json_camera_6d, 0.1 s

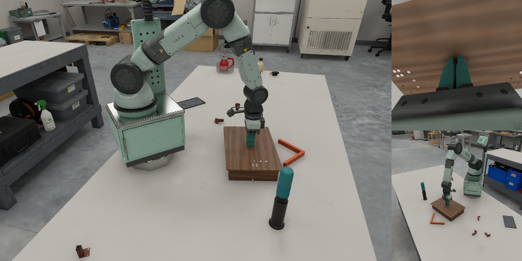R 224 51 1096, 2 85 52, 5 -52 85, 7. Camera 697, -2 -85 -52
{"arm": {"position": [0.224, 0.051, 1.096], "rotation": [-0.998, -0.013, 0.055, 0.054, -0.521, 0.852], "gripper": 0.007}}

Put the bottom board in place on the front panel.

{"arm": {"position": [0.224, 0.051, 1.095], "rotation": [-0.998, -0.013, 0.055, 0.054, -0.521, 0.852], "gripper": 0.028}}
